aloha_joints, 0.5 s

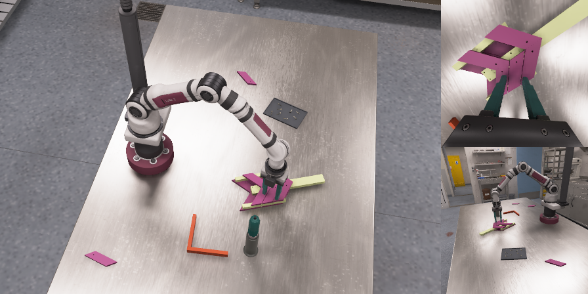R joints 12 49 87 -14 52 82, 453 -99 43, 0 -1 -100, 96 -29 0, 35. Camera 445 -1022 1514, -11 59 -80, 98 19 1
[0.209, 0.852, 1.512, -0.253, 0.903, 1.433, 0.44]

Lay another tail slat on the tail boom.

[0.201, 0.847, 1.514, -0.240, 0.903, 1.433, 0.44]
